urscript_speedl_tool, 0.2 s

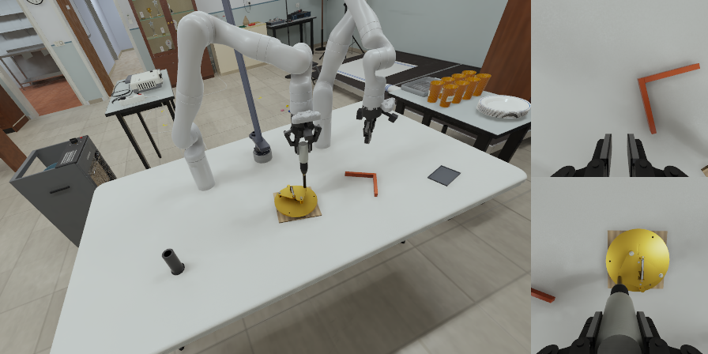R 72 503 773, 0 100 0, -99 0 -12, 37. L 361 580 916, 0 100 -1, -51 0 -86, 17. Camera 749, -9 63 78, 99 14 0

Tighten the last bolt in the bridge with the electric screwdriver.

speedl(in_tool([-0.001, 0.000, -0.051, 0.00, 0.00, 0.00]), a=5) # right
rq_move(174) # right
speedl(in_tool([0.000, 0.000, 0.000, 0.00, 0.00, 0.00]), a=5) # left
rq_move(205) # left
